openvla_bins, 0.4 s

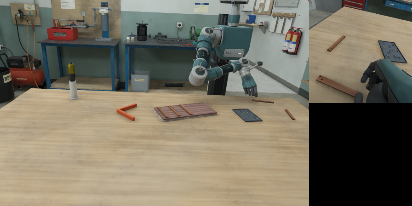R 631 -42 1458, 38 88 28, -18 37 -91, 12, tips 17 28 106, 18 67 107, 7 44 74, -10 40 66, -22 39 59. Base. Camera 527, 4 -92 -38

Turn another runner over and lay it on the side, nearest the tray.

128 129 129 128 128 128 32 128 128 128 128 128 128 128 128 128 128 128 128 128 128 128 128 128 128
